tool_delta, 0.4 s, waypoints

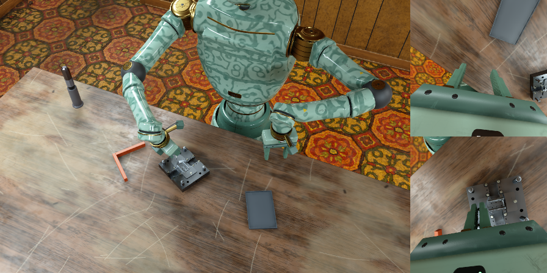R -130 1206 918, 33 91 27, 64 0 -77, 6. L 228 1157 859, -1 100 0, -99 -1 -11, 56. Base. Camera 1279, -1 77 63, 100 2 0

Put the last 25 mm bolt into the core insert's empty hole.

R496501508500500500494 B500500500
